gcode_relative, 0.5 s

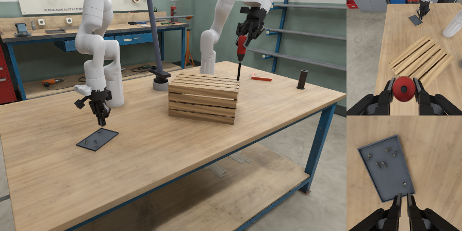R 317 -498 58, 0 0 -100, -98 -21 0, 11. L 501 115 345, -1 -55 -84, -100 2 0, 37. Camera 1245 -787 534, -73 52 -44, 58 82 0

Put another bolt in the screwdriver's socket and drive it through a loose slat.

T2 G91 G1 X-0.2 Y0.1 Z-3.5 A0.0 B0.0 C0.0 S27.1
